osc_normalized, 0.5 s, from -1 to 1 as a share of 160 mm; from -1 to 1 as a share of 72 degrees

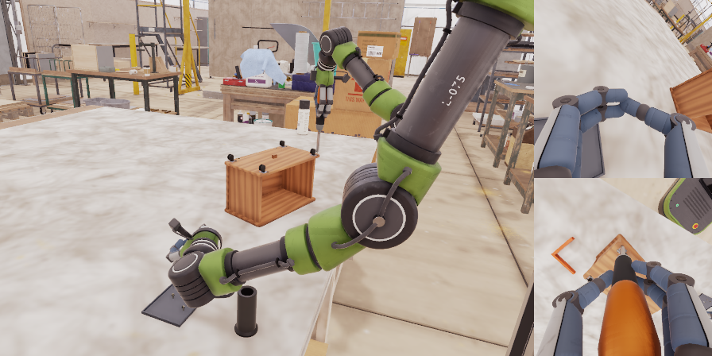R 585 -405 325, 1 3 -100, -68 73 2, 18, tips 0 -18 144, 12 19 146, -12 16 146. L 638 201 91, 82 -39 -43, -16 -86 49, 0, tips 0 5 129, 12 -3 130, -12 -4 131. Base. Camera 69 776 565, 48 -80 -35, -85 -53 4

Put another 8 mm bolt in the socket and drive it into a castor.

[0.002, -0.001, -0.030, 0.000, 0.000, 0.000, 0.95, 0.000, 0.000, 0.000, 0.000, 0.000, 0.000, 0.000, 0.000, 0.000, 0.000, 0.000, 0.000, 0.000, 0.000, 0.000, 1.00, 0.000, 0.000, 0.000, 0.000, 0.000, 0.000, 0.000, 0.000, 0.000, 0.000, 0.000, 0.000]
